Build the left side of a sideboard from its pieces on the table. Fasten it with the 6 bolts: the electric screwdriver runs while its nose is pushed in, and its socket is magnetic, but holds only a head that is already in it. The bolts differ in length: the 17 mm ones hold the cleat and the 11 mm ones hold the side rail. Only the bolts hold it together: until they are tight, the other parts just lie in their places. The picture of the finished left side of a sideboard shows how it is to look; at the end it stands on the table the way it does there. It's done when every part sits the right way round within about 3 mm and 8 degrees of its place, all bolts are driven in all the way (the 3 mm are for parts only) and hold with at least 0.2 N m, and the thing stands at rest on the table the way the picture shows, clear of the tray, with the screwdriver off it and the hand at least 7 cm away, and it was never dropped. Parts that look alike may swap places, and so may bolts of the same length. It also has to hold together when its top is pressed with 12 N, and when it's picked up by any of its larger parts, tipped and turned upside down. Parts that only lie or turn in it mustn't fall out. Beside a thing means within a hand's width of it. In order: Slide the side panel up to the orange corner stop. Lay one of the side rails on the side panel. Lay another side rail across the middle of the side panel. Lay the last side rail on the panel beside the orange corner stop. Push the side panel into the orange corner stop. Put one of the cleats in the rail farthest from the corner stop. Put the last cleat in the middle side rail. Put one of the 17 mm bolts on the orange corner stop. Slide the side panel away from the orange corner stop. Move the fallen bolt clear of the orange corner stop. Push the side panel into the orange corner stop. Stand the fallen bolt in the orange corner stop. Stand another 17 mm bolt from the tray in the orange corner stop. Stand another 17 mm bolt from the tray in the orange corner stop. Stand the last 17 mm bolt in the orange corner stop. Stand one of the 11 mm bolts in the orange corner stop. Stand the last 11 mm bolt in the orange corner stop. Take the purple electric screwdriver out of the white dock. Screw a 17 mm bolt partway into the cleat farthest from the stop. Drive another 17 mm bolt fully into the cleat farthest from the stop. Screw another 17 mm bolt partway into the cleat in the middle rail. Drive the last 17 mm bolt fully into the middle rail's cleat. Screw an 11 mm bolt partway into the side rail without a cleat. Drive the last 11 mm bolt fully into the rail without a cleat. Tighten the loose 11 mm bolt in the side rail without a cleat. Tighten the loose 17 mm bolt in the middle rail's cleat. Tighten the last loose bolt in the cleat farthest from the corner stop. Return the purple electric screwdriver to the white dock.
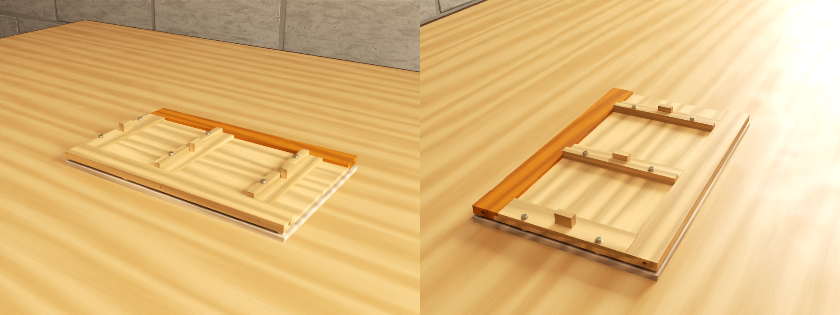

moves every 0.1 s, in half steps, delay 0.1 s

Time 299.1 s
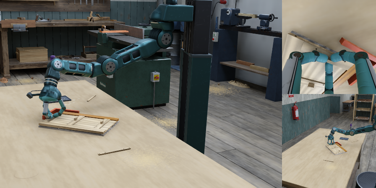C515 R400644677504600507529492596009t500488635i512507636m489506636e459588723

R500500500t500495501i503502500m496502500
Rt500492501i506503500m495503500
Rt500492502m496502501
Rt500493502i503502501
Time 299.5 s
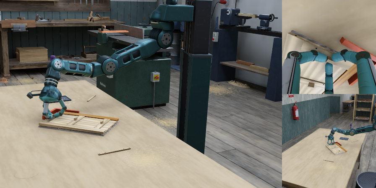C515 R400644677505600507528492596017t500484635i515509636m485508636e459588723

Rt500495502
Rt500494502i501500500m498501500
hold
R500496500t500496502
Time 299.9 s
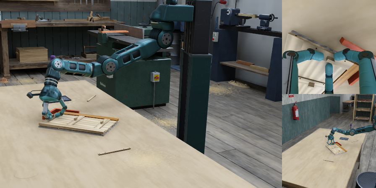C515 R400644677504600506529493596026t500477636i518510637m482510636e459588723

R500486500t500498502
R500468500t500500501
R500446500t500503499
R500442500t500504499
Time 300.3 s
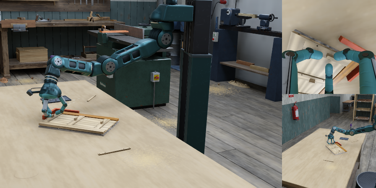C515 R400639677504600507529492596028t500475638i518511636m482511636e459588723

R500450500
R500470500
R500486500
hold
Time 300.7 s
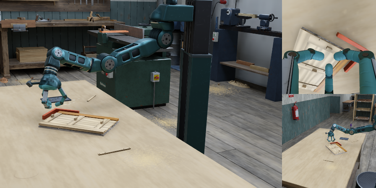C515 R400630677504600507529492596026t500479637i518511636m482511636e458585722

hold
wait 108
R500496506
R503490516498496500500
R508482534494490500500
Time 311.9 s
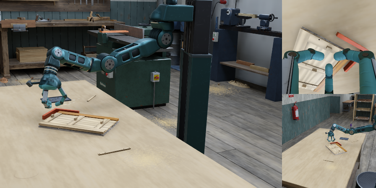C515 R400630677504600507529492596026t500479637i518511636m482511636e458585723

R512474547492486500500
R517468563494484500500
R524464571494480502500
R526466571496480502500
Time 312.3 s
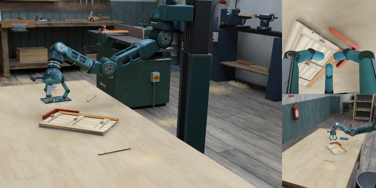C515 R402625686503600502520497598026t500479637i518511636m482511636e458593729

R525472563498482502500
R520480545500486502500
R513488529500490502500
R507494516
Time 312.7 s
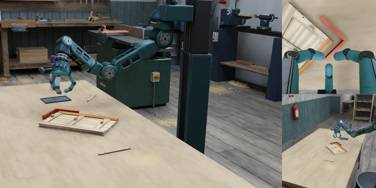C515 R407619699500600500507500600026t500479637i518511636m482511636e459599736

hold
hold
hold
hold
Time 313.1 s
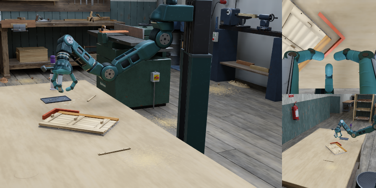C515 R408618701499600500505500600026t500479637i518511636m482511636e459600737

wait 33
Rt500498500i502501500m498501500
R502500496
R506500492500502500500t500498500m498501500
R511498483500504500500t500493500i506503500m494504500
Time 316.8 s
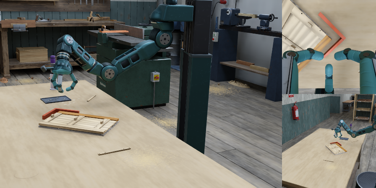C515 R408618701499600500505500600029t500477637i520511636m480511636e459600737

R515494477500504500500t500498500i502501500m498501500
R519492471500506500500t500494500i506503500m495503500
R522492465500508500500t500499500i501501500m499501500
R524496465500508500500t500494501i506503502m494503502
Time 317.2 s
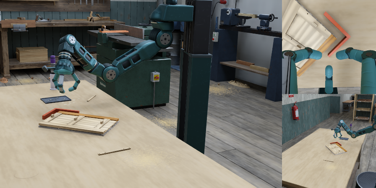C515 R412617695500600500509500600039t500472637i524514636m476514636e460600734

R526500465498508500500t500498502i501500500m499501500
R526506465498508500500t500495502i505503503m495503503
R528510465498506500500t500497503i502501501m498501501
R528510467498506502500t500495505i507504508m493504508
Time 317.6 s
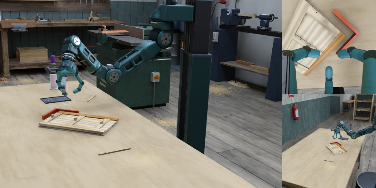C515 R417618688499600499515501599048t500467639i528516638m472516638e464602730

R528510467498508502500t500495507i502501502m498501502
R528510467498508500500t500495506i506503508m494503508
R528508469496508500500t500497505i501501502m499501502
R532510466496508500500t500496504i505503507m495503507
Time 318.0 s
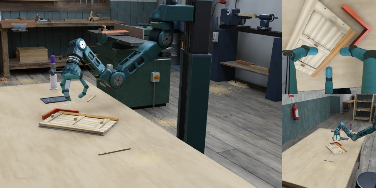C515 R423620681499600498520502598061t500461646i533519645m467519645e468606726

R536510464496508500500t500499500i499500500m500500499
R538510464494508500500t500496504i504502506m496502506
R538510466494508500500t500499500i500500501m500500501
R529508473496506500500t500494504i505503505m495503505
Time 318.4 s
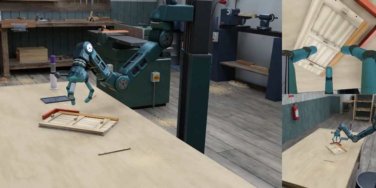C515 R431622673498600494526506596068t500458650i537521649m463521649e474610723

R521506479498504500500t500490502i508505502m492505502
R511504487t500485502i513508502m487507502
Rt500483501i515509501m485509501
Rt500483500i516509500m484509500
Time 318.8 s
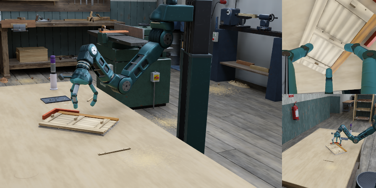C515 R435623669498600493529507595091t500445652i546527653m454527652e478612721

Rt500485500i516509500m484509500
Rt500483500i516509500m484509500
Rt500486501i514508500m486508500
Rt500491500
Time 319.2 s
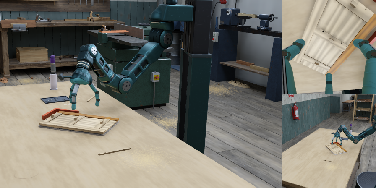C515 R435623669498600493529507595137t500424653i567538653m433538653e478612721

Rt500494500
Rt500496499i501501500
Rt500498500
hold
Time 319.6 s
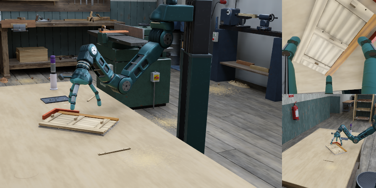C515 R434623669498600493529507596148t500415653i573542653m427542653e478612721

Rt500501500
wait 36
R500506500
R500518500
R500534500
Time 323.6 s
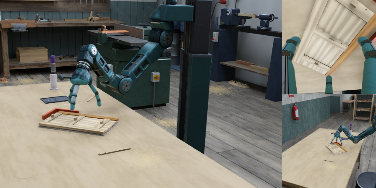C515 R434624669498600493529508595148t500416653i573542653m427542653e478612721

R498548500
R500556500
R500556500
R502546502
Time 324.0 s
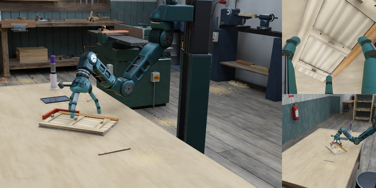C515 R434634669498600493529507596148t500416653i573542653m427542653e481616724

R502532504
R500520504
R500510504
R500504502
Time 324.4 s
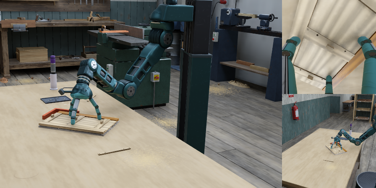C515 R435640670498600493529507596148t500416653i573542653m427542653e483619726

hold
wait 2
R500502500498500500500
hold
hold
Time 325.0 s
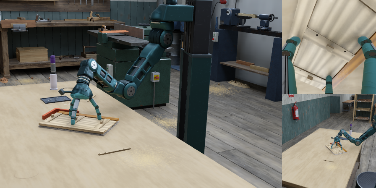C515 R435640670498600492529508595148t500416653i573542653m427542653e483620726

hold
Ri500500499
Rm500500499
hold
Ri499500500
hold
hold
R500500500m500500501
hold
Ri499499501
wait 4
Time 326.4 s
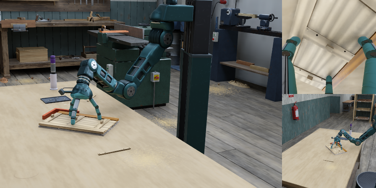C515 R435640670498600492529508595148t500416653i573542652m427542653e483620727

hold
Ri499499501
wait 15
Rm501500500
R500502502
R502502506
R503502512
R503502516
R503502518500498500500
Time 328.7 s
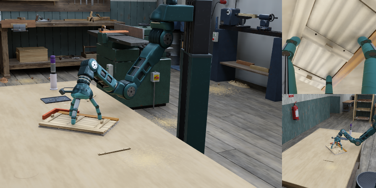C515 R435640671498600492529508595148t500416653i573542653m427542652e484620727

R505502520
R505504524i501500500m499501500
R505504524i501501499
R503504522
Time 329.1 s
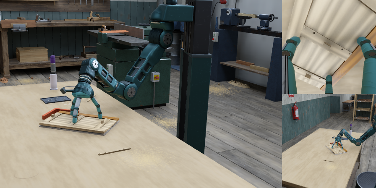C515 R436640674497600492528509596148t500416653i571541653m429541653e484622729

R503506520502498500500
hold
hold
Rm499501499
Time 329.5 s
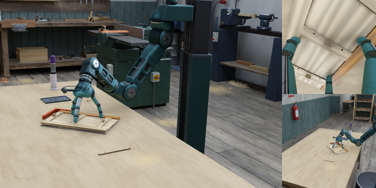C515 R436640676498600492527508596148t500416653i572541653m428542653e485623730

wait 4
Ri502501500m498501500
hold
hold
Rm498501499
Ri503502499m497502499
Ri503502498m497502498
hold
hold
hold
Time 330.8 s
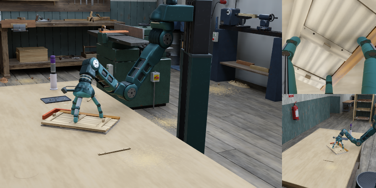C515 R436640677498600493527508596148t500416653i572542653m428542653e485623730

Ri504502498m496502498
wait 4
Ri504503498m495503498
hold
Ri505503498
R502502506
hold
hold
Ri501500500m499501500
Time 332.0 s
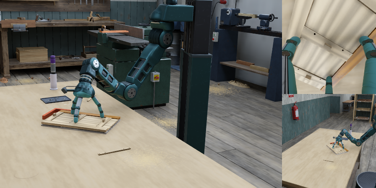C515 R436640677498600493527508596148t500416653i576544651m425544651e485623730

Ri499499501m500500501
Ri498499501m501499501
R500502504
Ri498499501m501499500
Rm501499500
hold
Rm502499500
Ri499499500
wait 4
